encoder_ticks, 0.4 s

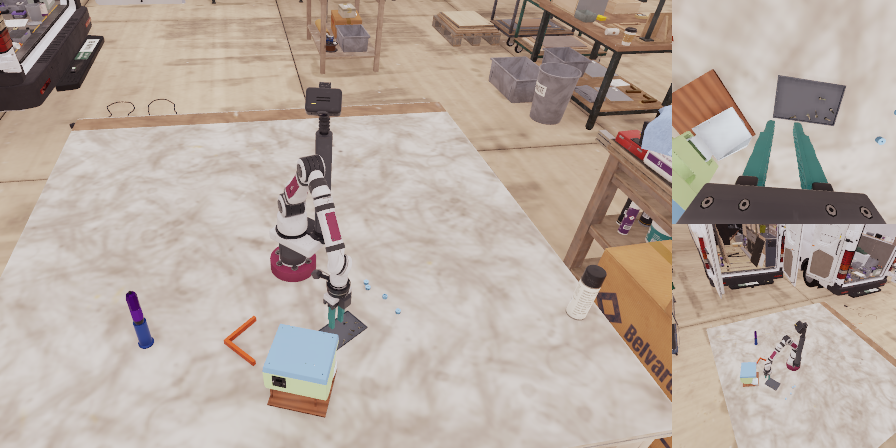R joints -59 30 107 -14 51 -36, 201 330 111, -1 -1 -100, -99 16 0, 26. Camera 1042 869 1292, -65 -43 -63, -57 82 3
1380,2386,3262,1893,2632,1644,26

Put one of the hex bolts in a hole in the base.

1336,2418,3301,1921,2549,1511,14
